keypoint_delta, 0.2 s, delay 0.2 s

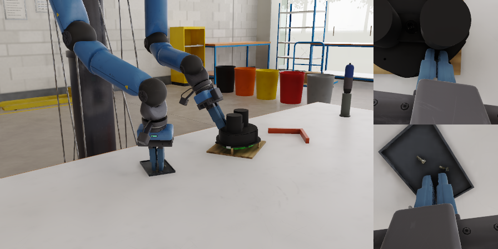R -88 372 964, 1 98 19, 100 0 -7, 9. L 114 302 1157, 44 85 -28, -54 0 -84, 6. Base. Camera 389, 0 25 97, 100 1 0

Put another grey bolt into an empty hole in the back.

R500501500506501499494501500 L500501500504501505498501495 B500500500
